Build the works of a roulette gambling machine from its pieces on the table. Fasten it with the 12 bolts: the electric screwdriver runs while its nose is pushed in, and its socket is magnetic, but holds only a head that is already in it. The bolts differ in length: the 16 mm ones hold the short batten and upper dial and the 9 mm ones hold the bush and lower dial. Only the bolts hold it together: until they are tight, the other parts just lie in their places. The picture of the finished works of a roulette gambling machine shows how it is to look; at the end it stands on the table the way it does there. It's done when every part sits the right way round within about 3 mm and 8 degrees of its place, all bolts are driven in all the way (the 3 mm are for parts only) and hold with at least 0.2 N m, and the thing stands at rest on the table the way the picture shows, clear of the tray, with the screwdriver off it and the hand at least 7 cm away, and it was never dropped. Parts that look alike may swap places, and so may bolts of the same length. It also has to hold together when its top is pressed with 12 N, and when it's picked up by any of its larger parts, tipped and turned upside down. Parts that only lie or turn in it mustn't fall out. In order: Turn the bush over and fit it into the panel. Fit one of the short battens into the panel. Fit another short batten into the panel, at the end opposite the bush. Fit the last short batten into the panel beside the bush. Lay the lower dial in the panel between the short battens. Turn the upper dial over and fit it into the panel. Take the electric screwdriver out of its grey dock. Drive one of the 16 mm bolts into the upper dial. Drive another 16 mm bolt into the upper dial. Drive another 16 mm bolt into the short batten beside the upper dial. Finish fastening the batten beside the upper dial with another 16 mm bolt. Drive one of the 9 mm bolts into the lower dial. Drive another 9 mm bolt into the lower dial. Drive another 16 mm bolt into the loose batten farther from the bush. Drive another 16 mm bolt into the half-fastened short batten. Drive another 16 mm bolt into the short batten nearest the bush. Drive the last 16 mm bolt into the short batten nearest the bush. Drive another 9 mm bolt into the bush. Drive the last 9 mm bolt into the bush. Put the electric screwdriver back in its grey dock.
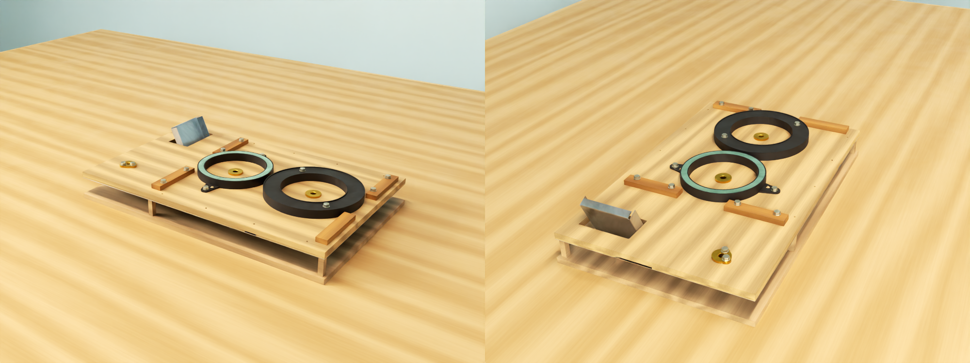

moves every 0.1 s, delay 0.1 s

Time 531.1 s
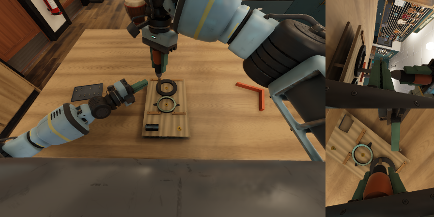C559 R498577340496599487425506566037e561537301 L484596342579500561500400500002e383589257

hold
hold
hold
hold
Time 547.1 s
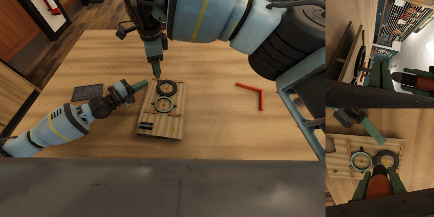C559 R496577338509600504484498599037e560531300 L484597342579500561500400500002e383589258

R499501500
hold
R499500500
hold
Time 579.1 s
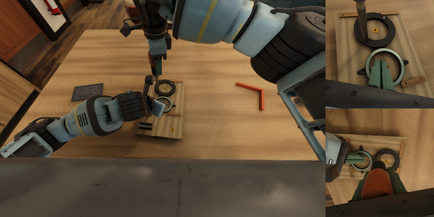C559 R498577339503600501484499599037e563534301 L499610323533575557586500450002e409591279

hold
R503504501
hold
hold
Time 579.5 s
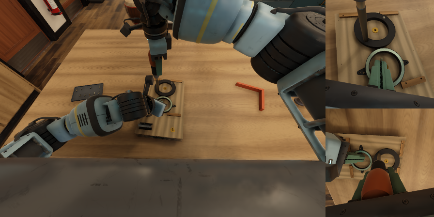C559 R498577339504600501484499599037e563534301 L499610323533575557586500449002e409591279

hold
hold
hold
hold
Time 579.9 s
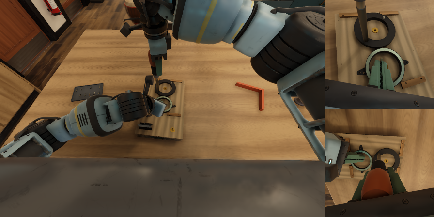C559 R498577339504600502484499599037e563534301 L499610323533575557586500449002e409591279

hold
hold
hold
hold
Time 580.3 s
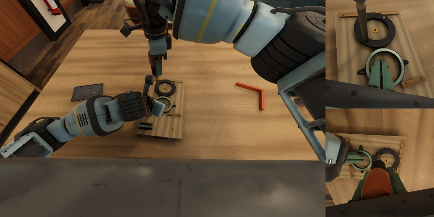C559 R498577339504600501484499599037e563534301 L499610323533575557586500449002e409591279

R502503501
hold
R501502502499500502515
R501503502499500502513
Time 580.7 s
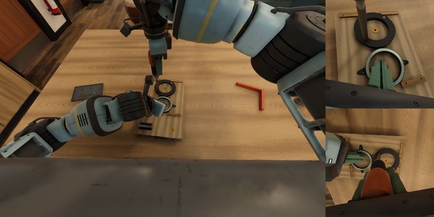C559 R498577339504600502484499599046e563533301 L499610323533575557586500449002e409591279

R502503502
R502503501
R501502501
R501501502
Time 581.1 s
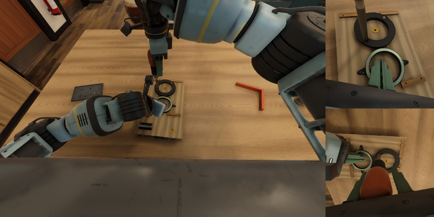C559 R498577339502600501484499599050e563534301 L499610323533575557586500450002e409591279

R501500502
R501499502
R500498501
hold
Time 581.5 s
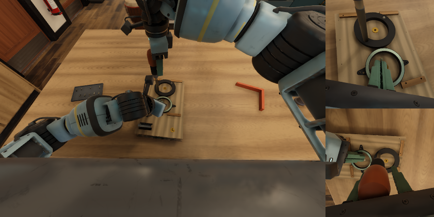C559 R498576339502600501484500599050e563533301 L499610323533575557586500450002e409591279

hold
hold
hold
hold
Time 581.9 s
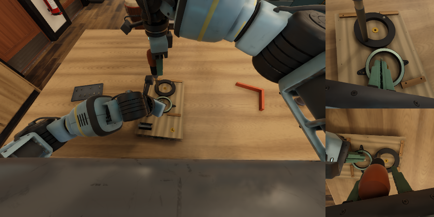C559 R498576339502600501484500599050e563533301 L499610323533575557586500450002e409591279

hold
hold
hold
hold
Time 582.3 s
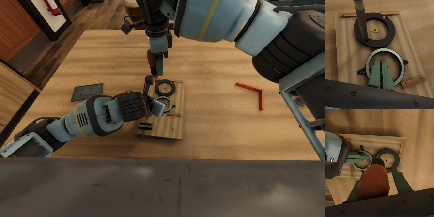C559 R498576339502600501484500599050e563533301 L499610323533575557586500450002e409591279

hold
hold
hold
hold
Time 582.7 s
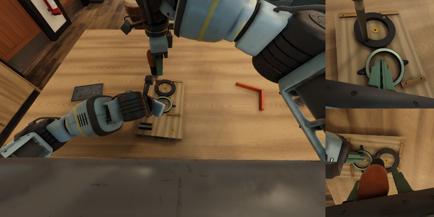C559 R498576339502600501484500599050e563533301 L499610323533575557586500450002e409591279

hold
hold
R499500502500500499500
R498500501
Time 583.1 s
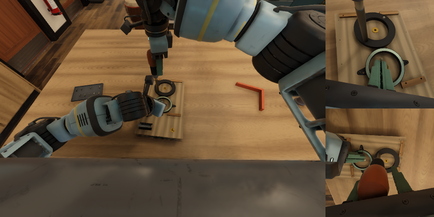C559 R498576339503600501484500599050e563533301 L499610323533575557586500450002e409591279

R497500501500500498500
R496501501
R495501500501500498500
R495501500501500498500
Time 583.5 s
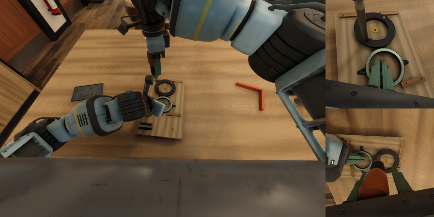C559 R496576338506600502484499599050e560532301 L499610323533575557586500450002e409591279

R495500500500500498500
R496500501500500498500
R496500501501500498500
R497501501
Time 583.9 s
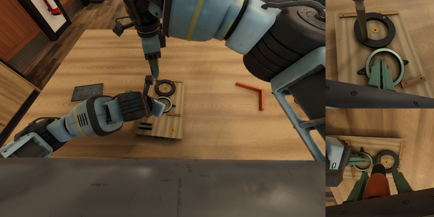C559 R494575338508600502484499599050e557532301 L499610323533575557586500450002e409591279

R499501501
hold
R500501501
hold
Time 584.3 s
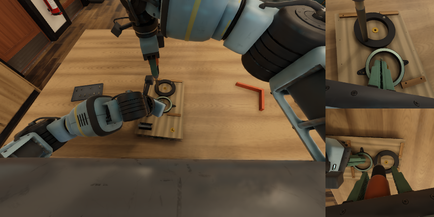C559 R494575338509600503484499599050e556531301 L499610323533575557586500450002e409591279

hold
hold
hold
hold
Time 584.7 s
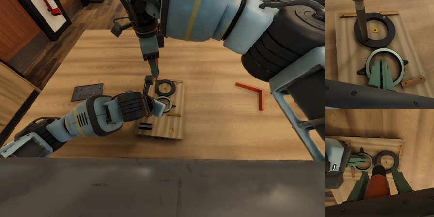C559 R494576338509600503484499599050e556532301 L499610323533575557586500450002e409591279

hold
R501502501
R501503500
hold
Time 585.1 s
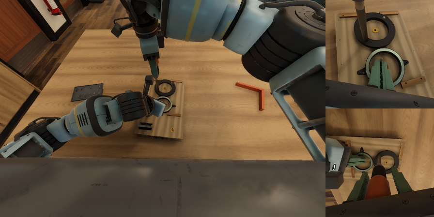C559 R494576338509600503484499599050e557532301 L499610323533575557586500450002e409591279

R501502501
R501503501500500500460
R500502501500500500460
R500501501500500500460
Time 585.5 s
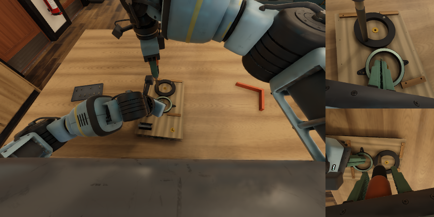C559 R494577338509600503484499599037e557532301 L499610323533575557586500450002e409591279

R500500501500500500463
hold
hold
hold
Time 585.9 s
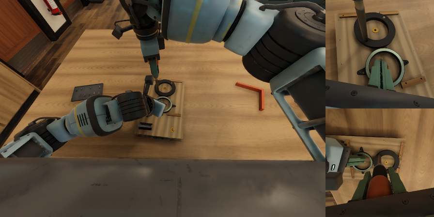C559 R494577338510599504484498599037e557532301 L499610323533575557586500450002e409591279

hold
hold
hold
hold
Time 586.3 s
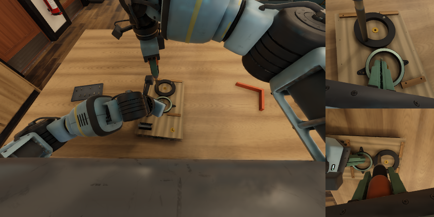C559 R494577338510599504484498599037e557532301 L499610323533575557586500450002e408591279

hold
hold
hold
hold
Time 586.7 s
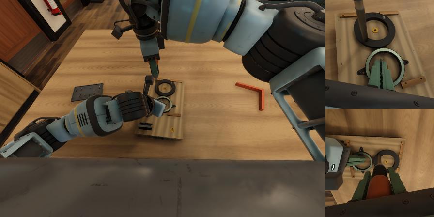C559 R494576338510599504484498599037e557532301 L499610323533575557586500450002e409591279

R499500501499500501500
hold
hold
hold
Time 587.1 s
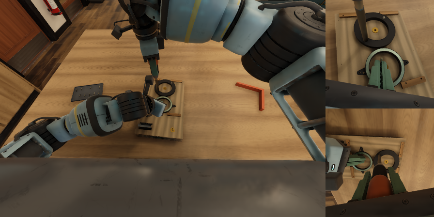C559 R494576338510599504484498599037e556532301 L499610323533575557586500450002e409591278

hold
hold
hold
hold
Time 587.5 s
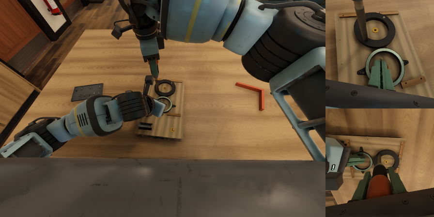C559 R494576338510599504484498599037e556532301 L499610323533575557586500450002e408591278

hold
hold
hold
hold
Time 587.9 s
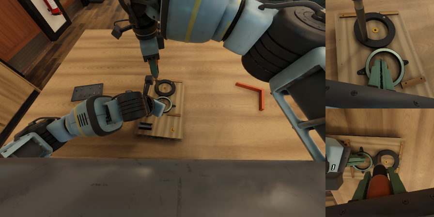C559 R494576338510599504484498599037e556532301 L499610323533575557586500450002e408591278

R500502500
R500501500
R500501501
hold
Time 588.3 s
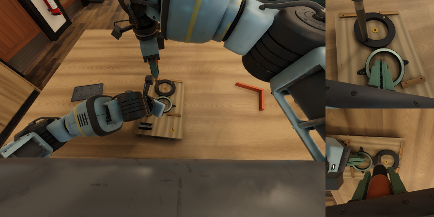C559 R494576338510599504484498599037e557532301 L499610323533575557586500450002e409591279

hold
hold
hold
hold
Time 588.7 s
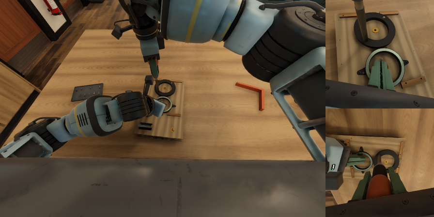C559 R494576338510599504484498599037e557532301 L499610323533575557586500450002e408591279

hold
hold
hold
hold
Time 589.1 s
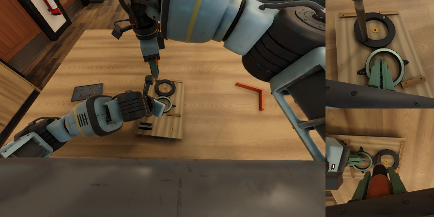C559 R494576338510599504484498599037e557532301 L499610323533575557586500450002e408591278

hold
R499502501
R499501501
hold
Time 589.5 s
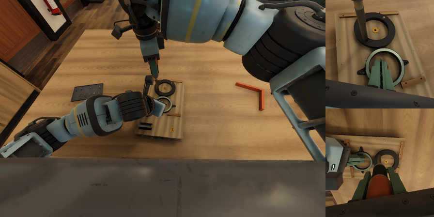C559 R494576338510599504484498599037e556532301 L499610323533575557586500450002e408591279

hold
hold
hold
hold
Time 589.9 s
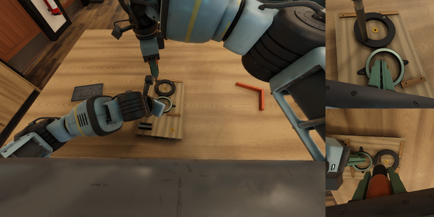C559 R494576338510599504484498599037e556532301 L499610323533575557586500450002e408591279

hold
hold
hold
hold
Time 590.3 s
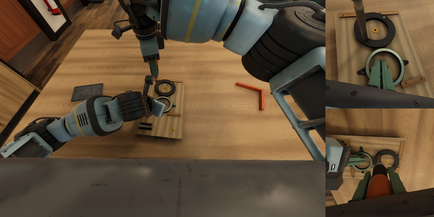C559 R494576338510599504484498599037e556532301 L499610323533575557586500450002e408591279

hold
hold
hold
hold
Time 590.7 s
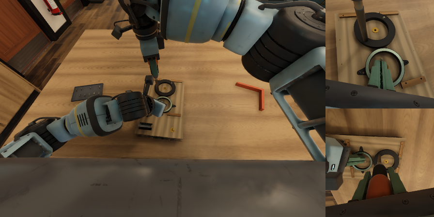C559 R494576338510599504484498599037e556532301 L499610323533575557586500450002e408591279

hold
hold
hold
hold
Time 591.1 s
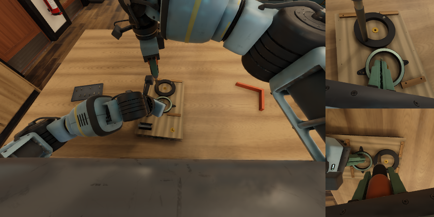C559 R494576338510599504484498599037e556532301 L499610323533575557586500450002e408591279

hold
hold
hold
hold
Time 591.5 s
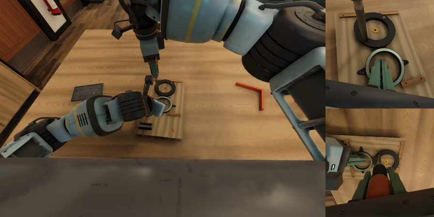C559 R494576338510599504484498599037e556532301 L499610323533575557586500450002e408591279

hold
hold
hold
hold
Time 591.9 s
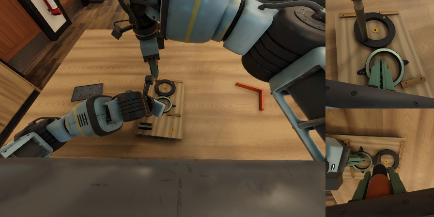C559 R494576338510599504484498599037e556532301 L499610323533575557586500450002e408591279

hold
hold
R499501500
R500501499500500502500
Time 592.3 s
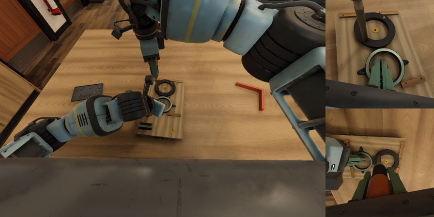C559 R494576338510599504484498599037e556532301 L499610323533575557586500450002e408591279

R500501499501500502500
R501500499500500502500
R501500499500500503500
R501500499500500503500
